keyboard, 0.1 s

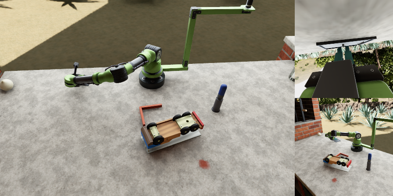R -428 896 1056, -5 59 81, -100 1 -7, 11. Camera 1685, 0 71 70, 100 -1 0

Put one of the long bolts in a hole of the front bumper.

> f2
